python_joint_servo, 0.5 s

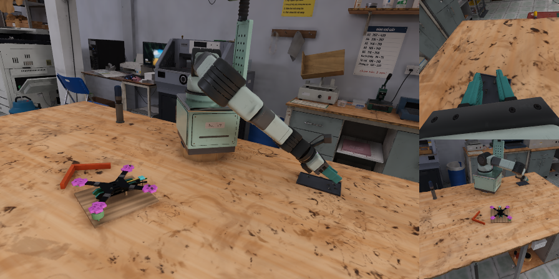R joints -76 89 53 114 -6 -30 102, -381 367 813, -78 31 -55, 38 92 -2, 30. Camera 286 953 1220, -29 -88 -37, -96 29 7
arm.servo_j([-1.330, 1.558, 0.931, 1.994, -0.106, -0.532, 1.779])
arm.gripper.move(0.030)

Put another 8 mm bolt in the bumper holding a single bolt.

arm.servo_j([-1.235, 1.730, 0.985, 1.903, -0.342, -0.405, 1.739])
